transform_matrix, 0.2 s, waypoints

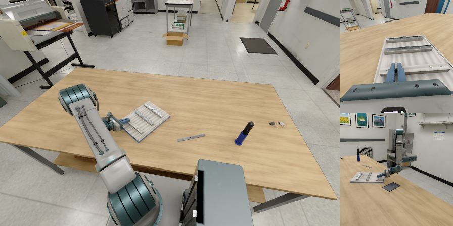R 342 -494 46, -48 -77 -41, -85 52 1, 6. Base. Head -80 47. Camera -62 71 785, 12 -67 -73, -98 -17 0
matrix: -0.213 -0.851 -0.479 0.342 -0.354 0.524 -0.774 -0.494 0.911 0.005 -0.413 0.046; gripper: 0.006
base: 0.000 0.000 0.000
head: -1.395 0.816

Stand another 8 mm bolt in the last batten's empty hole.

gripper: 0.020
